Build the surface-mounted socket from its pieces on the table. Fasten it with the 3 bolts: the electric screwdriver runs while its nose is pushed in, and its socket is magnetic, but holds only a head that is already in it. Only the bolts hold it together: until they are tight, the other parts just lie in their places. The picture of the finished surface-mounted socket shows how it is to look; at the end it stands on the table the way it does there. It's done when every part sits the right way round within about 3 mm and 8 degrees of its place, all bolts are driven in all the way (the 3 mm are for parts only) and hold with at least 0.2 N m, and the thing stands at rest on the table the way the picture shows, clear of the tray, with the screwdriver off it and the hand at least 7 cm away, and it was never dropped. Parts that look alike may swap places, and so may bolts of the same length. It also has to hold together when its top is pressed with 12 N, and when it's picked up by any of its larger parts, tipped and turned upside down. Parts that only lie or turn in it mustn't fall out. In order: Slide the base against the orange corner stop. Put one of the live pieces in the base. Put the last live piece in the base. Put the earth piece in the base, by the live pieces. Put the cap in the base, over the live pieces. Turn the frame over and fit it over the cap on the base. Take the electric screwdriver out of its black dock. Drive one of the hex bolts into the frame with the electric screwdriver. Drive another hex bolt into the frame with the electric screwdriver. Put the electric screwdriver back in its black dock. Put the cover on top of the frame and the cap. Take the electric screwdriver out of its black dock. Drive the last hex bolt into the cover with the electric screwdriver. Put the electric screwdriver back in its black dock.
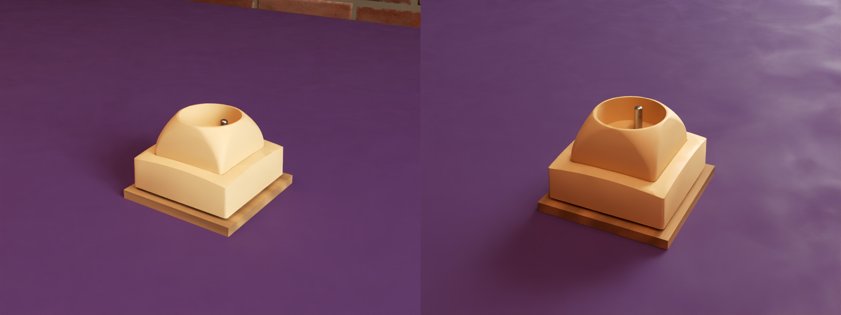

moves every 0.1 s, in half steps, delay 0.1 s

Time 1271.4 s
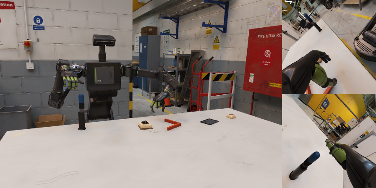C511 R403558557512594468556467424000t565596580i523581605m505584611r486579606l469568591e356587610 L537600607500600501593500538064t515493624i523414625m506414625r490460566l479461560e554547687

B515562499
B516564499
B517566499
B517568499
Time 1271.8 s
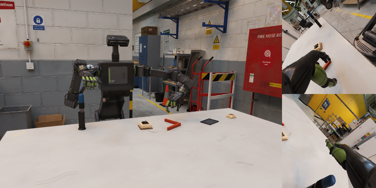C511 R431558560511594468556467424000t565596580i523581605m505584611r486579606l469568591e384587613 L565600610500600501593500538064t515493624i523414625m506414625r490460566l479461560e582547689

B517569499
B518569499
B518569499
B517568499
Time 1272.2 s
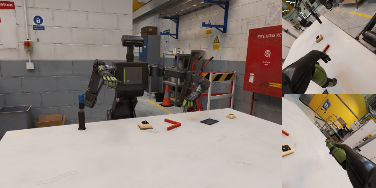C511 R461558563511594468556467424000t565596580i523581605m505584611r486579606l469568591e414587617 L596601613500600501593500537064t515493624i523414625m506414625r490460566l479461560e613547692

B517567499
B517565499
B516563499
B515560499
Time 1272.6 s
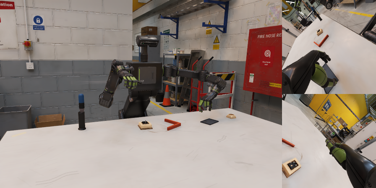C511 R490558566511594467556467424000t565596580i523581605m505584611r486579606l469568591e443587620 L625601616500600501593500537064t515493624i523414625m506414625r490460566l479461560e642547695

B514557500
B513553500
B513549499
B512545499
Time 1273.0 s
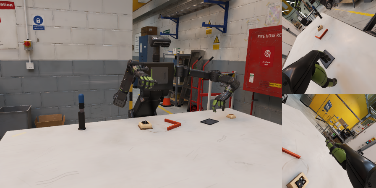C511 R514558569511594467556467424000t565596580i523581605m505584611r486579606l469568591e467587622 L649601618500600501593500537064t515493624i523414625m506414625r490460566l479461560e666547697

B510540499
R496498501 B508535500
B507529500
B506523500
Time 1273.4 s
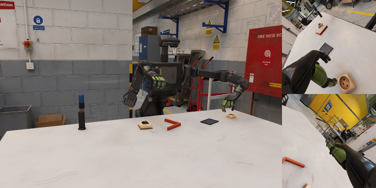C511 R530558570511594467556467424000t565596580i523581605m505584611r486579606l469568591e483587624 L665601619500600501593500537064t515493624i523414625m506414625r490460566l479461560e682547698

B505517499
B503512499
hold
hold
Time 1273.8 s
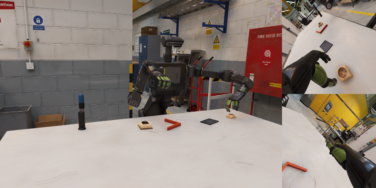C511 R535558571511594467555467423000t565596580i523581605m505584611r486579606l469568591e488587624 L670601619500600501593500537064t515493624i523414625m506414625r490460566l479461560e687547698

hold
hold
hold
hold
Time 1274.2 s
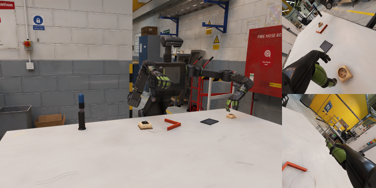C511 R534558571511594467555467423000t565596580i523581605m505584611r486579606l469568591e488587624 L670600619500600501593500537064t515493624i523414625m506414625r490460566l479461560e687547699

hold
hold
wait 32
R499500503 L500500504
R501512502504500500500e493500503 L503508514
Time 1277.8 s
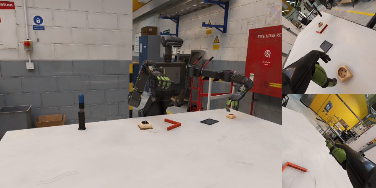C511 R535558571511594467555467423000t565596580i523581605m505584611r486579606l469568591e488587624 L670601620500600501593500537064t515493624i523414625m506414625r490460566l479461560e687547699

R503526503510500503500e481500507 L505516524500498500500
R504544505515500505500e476502511 L508520527
R504560505520498508500 L507518525499498498500
R507574506524498508500 L504510516
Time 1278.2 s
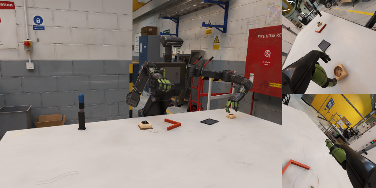C511 R535565572508597476556475421000t565596580i523581605m505584611r486579606l469568591e484588627 L671604624500600501593500538064t515493624i523414625m506414625r490460566l479461560e688548704

R507580508524498508500
R507576508524500508500
R505564507522500507500 L498498501
R505546507515498505500
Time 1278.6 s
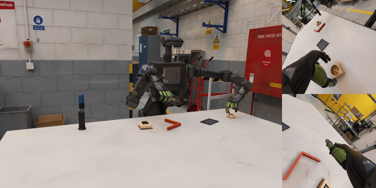C511 R537582574502600494558494419000t565596580i523581605m505584611r486579606l469568591e485592630 L672605625501600500592499538064t515493624i523414625m506414625r490460566l479461560e688548704

R502530506510498503500
R501514502
hold
hold
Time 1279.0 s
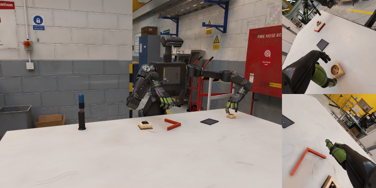C511 R538588574500600500559500419000t565596580i523581605m505584611r486579606l469568591e485593631 L672605625501600500592499538064t515493624i523414625m506414625r490460566l479461560e688548704

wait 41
L499500503
L498506505500498500500
L498516507500496500500
L500524511502496499500
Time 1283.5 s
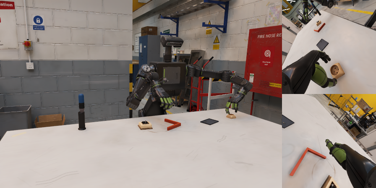C511 R538588574500600500559500419000t565596580i523581605m505584611r486579606l469568591e485593631 L672607626500600501592499539064t515493624i523414625m506414625r490460566l479461560e688549705

L499528509502496499500
L500528506
L499522503
L498512501
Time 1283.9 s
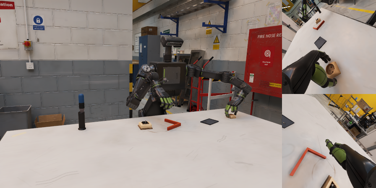C511 R538588574500600500559500419000t565596580i523581605m505584611r486579606l469568591e485593631 L672613627501600502591499541064t515493624i523414625m506414625r490460566l479461560e688551706

L498504501
hold
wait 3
Lt500494500i500505500m500505500
hold
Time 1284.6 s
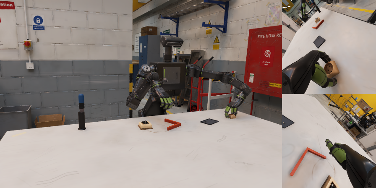C511 R538588574500600500559500419000t565596580i523581605m505584611r486579606l469568591e485593631 L672614627501600502591499541064t515493624i523414625m506414625r490460566l479461560e688551705

Li500505500m500505500
Lt500499500i501500500m500501500
Lt500495500i500502500m500502500r500500499l500500499
Lt500494500i500503500m500503500r500500497l500500497
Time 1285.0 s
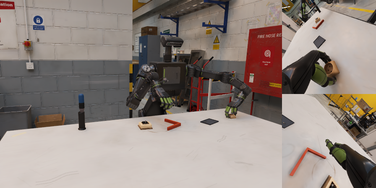C511 R538588574500600500559500419000t565596580i523581605m505584611r486579606l469568591e485593631 L672614627501600502591499541053t515487624i524419625m506419625r490460566l479461560e688551705

Lt500494500i500504500l501500497
Lt500495500i500504500m500504500r500500497
Lt500501500i500501500m500501500r500500502l500500502
Lt500496500i500502500m500503500r500500502l500500502
Lt501494499i500503500m500503499r500499499l500499499
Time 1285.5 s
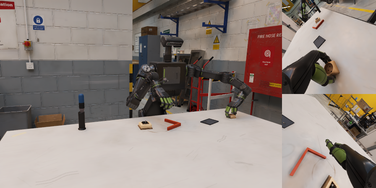C511 R538588574500600500559500419000t565596580i523581605m505584611r486579606l469568591e485593631 L672614627501600502591499541048t515484624i524422625m506421626r490460564l479461558e688551705

Lt501492499r500500497
Li500504500m500504499
Lt500493499r500500497l500500498
Ll500500498
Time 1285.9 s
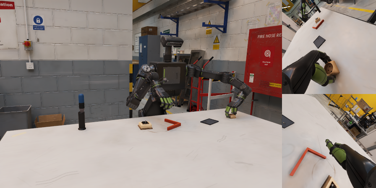C511 R538588574500600500559500419000t565596580i523581605m505584611r486579606l469568591e485593631 L672614627501600502591499541046t515483624i524422626m506422625r491460562l479460556e688551705

Lr500500497l500500498
Lr499499498l500499498
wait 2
Lr500499499
hold
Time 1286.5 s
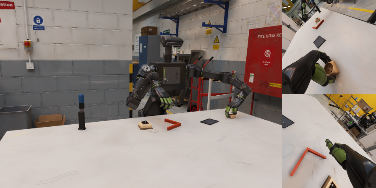C511 R538588574500600500559500419000t565596580i523581605m505584611r486579606l469568591e485593631 L672614627501600502591499541046t515483624i524422626m506422625r490458558l478459553e688551705

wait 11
Lt501493499
hold
Li499504499
hold
hold
hold
Li500503500
hold
hold
Lt500493499
hold
hold
hold
hold
hold
hold
hold
hold
hold
hold
R501500502499502498500
R504504500496504495500 L499494503
R511510500490508491500 L499490503
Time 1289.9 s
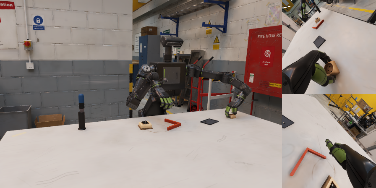C511 R538588574501600499558499418000t565596580i523581605m505584611r486579606l469568591e485594632 L672614627501600502591499541046t515483624i524422626m506422625r490458558l478459553e688551706

R519516499486512484500 L498482501
R525522499482516479500 L491476499
R527524498481516477500 L478472493
R527526498480516475500 L458474484499502498500
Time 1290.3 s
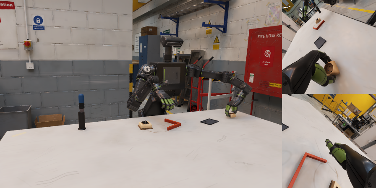C511 R543592573513598488549483414000t565596580i523581605m505584611r486579606l469568591e487602641 L671611627501600502591499541046t515483624i524422626m506422625r490458558l478459553e688550706

R527528498478518476500 L433478476500504500500
R527526498478518476500 L415482472500504500500e493494464
R527524498481516477500 L408486466500506500500t499493499
R521522499485512482500 L405486463500506500500
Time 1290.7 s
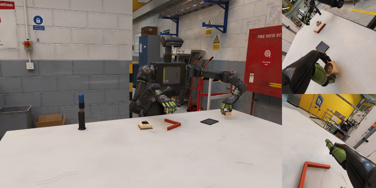C511 R550598572527592471533462413000t565596580i523581605m505584611r486579606l469568591e492610655 L656607621501600501592498538046t515483624i524422626m506422625r490458558l478459553e687549698

R515516501489510487500 L399486465498506501500
R509508501493506492500 L399484465498504501500
L401484464500506500500t501493499e473496440
L403484463500506500500
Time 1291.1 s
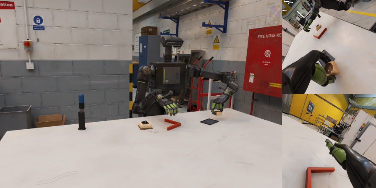C511 R554601572533587463524454414000t565596580i523581605m505584611r486579606l469568591e495613662 L635604613501600501594499535046t514483624i524422626m506422625r490458558l478459553e682550686

L403486463498506501500
L401486464498504501500
L403484463498504501500e454494434
L403484463498506501500
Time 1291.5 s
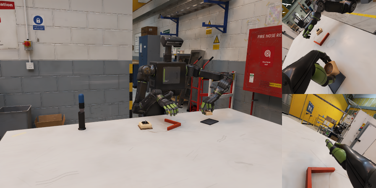C511 R554601571533587463524454414000t565596580i523581605m505584611r486579606l469568591e495613662 L614601604501600501595499531046t515483624i524422626m506422625r490458558l478459553e673550672

R499498503 L403484463498506501500
L401486464500506500500e436492436
L401484464498506501500
L405482467498504501500
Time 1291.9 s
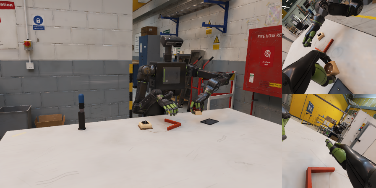C511 R554601572533587463524454414000t565596580i523581605m505584611r486579606l469568591e495612662 L593599596501600501596499526046t515483624i524422626m506422625r490458558l478459553e659548658

L410484470498504501500
L424486475498504501500
L447490483e454492474
R501496502498500501500e504506499 L472494493498502501500
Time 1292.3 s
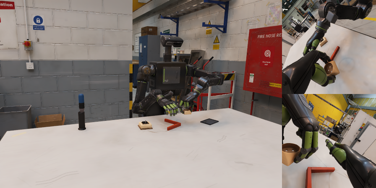C511 R553601572533587463524454414000t565596580i523581605m505584611r486579606l469568591e495612662 L575596589501600500597499523046t515483624i524422626m506422625r490458558l478459553e646547649

L489496500
hold
hold
R501498502
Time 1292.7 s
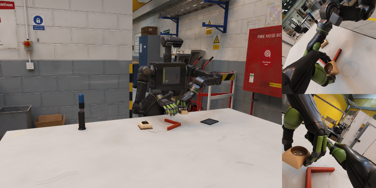C511 R553601572533586462524453415000t565596580i523581605m505584611r486579606l469568591e495613662 L573596589501600500597500523046t515483624i524422626m506422625r490458558l478459553e645547649

B500499500
B500493500
B499482501
B498471501
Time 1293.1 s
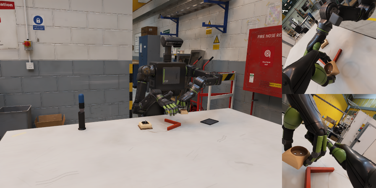C511 R551601571532587462524454415000t565596580i523581605m505584611r486579606l469568591e492613661 L571596588500600500597500523046t515483624i524422626m506422625r490458558l478459553e642547648

B498461501
B498452501
B498446502
Li499504499 B497442502
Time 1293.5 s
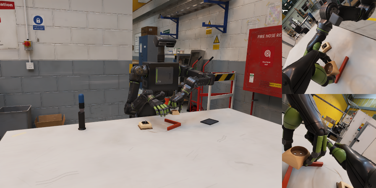C511 R532601565533587462524453415000t565596580i523581605m505584611r486579606l469568591e473613655 L551596582500600500597500523046t515483624i524422626m506422625r490458558l478459553e623547642

R501498502 B497439502
B497439502
B497441502
B497445502
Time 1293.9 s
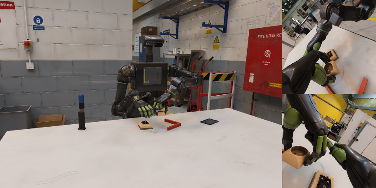C511 R508601557533586462525454415000t565596580i523581605m505584611r486579606l469568591e448613647 L527596574501600500597499524046t515483624i523423625m506422625r490458558l478459553e599547635

B498451502
B498460501
L505498502i500503500 B499469501
B499480501
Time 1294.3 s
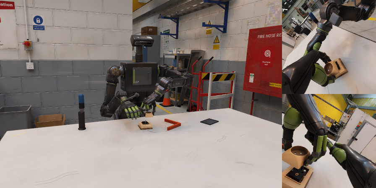C511 R491601552534586463525454415000t565596580i523581605m505584611r486579606l469568591e432613641 L510596569501600500597499524046t515483624i523422625m506422625r490458558l478459553e582547630

Lt501493500 B500491500
hold
hold
hold
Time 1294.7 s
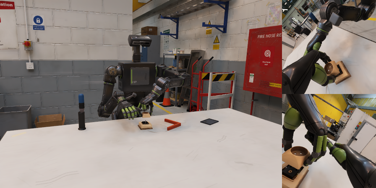C511 R490601551533587463525453415000t565596580i523581605m505584611r486579606l469568591e430613640 L509596568500600500597500524046t515483625i523422625m506422625r490458558l478459553e580547630

hold
hold
hold
hold
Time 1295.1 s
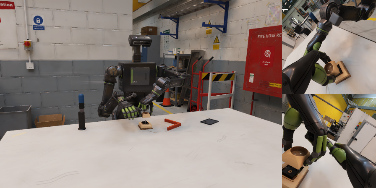C511 R489601551533586463525453415000t565596580i523581605m505584611r486579606l469568591e429613640 L508596568501600500597499524046t515483625i523422625m506422625r490458558l478459553e579547629

hold
Lt500493499
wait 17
Lt499493499
hold
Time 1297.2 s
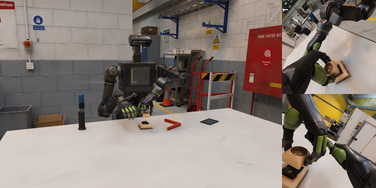C511 R489601551533587463525454415000t565596580i523581605m505584611r486579606l469568591e429613640 L508596568501600500597500524046t515483625i523422625m506422625r490458558l478459553e579547629

hold
Lt500493499
Lt501493499
hold
hold
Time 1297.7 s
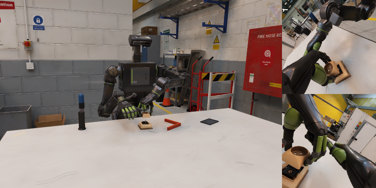C511 R489601551533586463525454415000t565596580i523581605m505584611r486579606l469568591e429613640 L508596568501600500597500524046t515483624i523422625m506422625r490458558l478459553e579547629

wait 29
Lt501493499
hold
hold
hold
hold
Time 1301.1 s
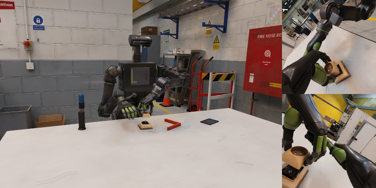C511 R489601551533587463525454415000t565596580i523581605m505584611r486579606l469568591e429613640 L508596568501600500597500524046t515483624i523422625m506422625r490458558l478459553e579547629

hold
hold
Li500503500
Lt500493499
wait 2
R499502503
R496516501500498500500 L497502503
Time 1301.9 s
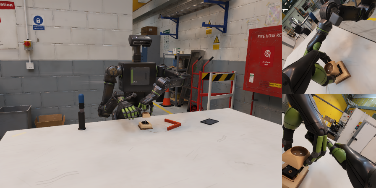C511 R489601551533586463525453415000t565596580i523581605m505584611r486579606l469568591e429613641 L508596568501600500597500524046t515483624i524422626m506422625r490458558l478459553e579547629

R496526501500496500500 L495510504
R496518501 L495520504501500502500
L499522503
L501512502
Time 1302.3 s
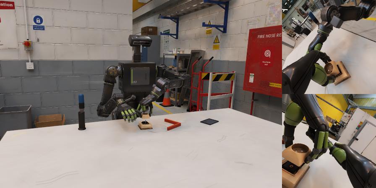C511 R488605551534586463527454416000t565596580i523581605m505584611r486579606l469568591e427613643 L507599569500600500597500524046t515483624i524422626m506422625r490458558l478459553e579550629

hold
hold
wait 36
Lt499493499
hold
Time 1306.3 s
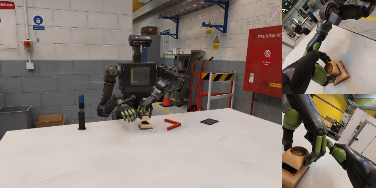C511 R488605551534586463527454416000t565596580i523581605m505584611r486579606l469568591e427613642 L507600568500600500597500524046t515483624i524422626m506422625r490458558l478459553e579550630

hold
Lt500493499
Lt501493499
hold
hold
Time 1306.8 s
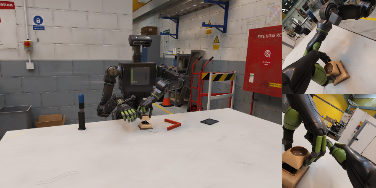C511 R488605551534586463527454416000t565596580i523581605m505584611r486579606l469568591e427613642 L507600568500600500597500524046t514483624i524422626m506422625r490458558l478459553e579550630

Lt501494500m500503500
L501502502
L501508502502498499500t500495500r500500501
L503514501t500495499
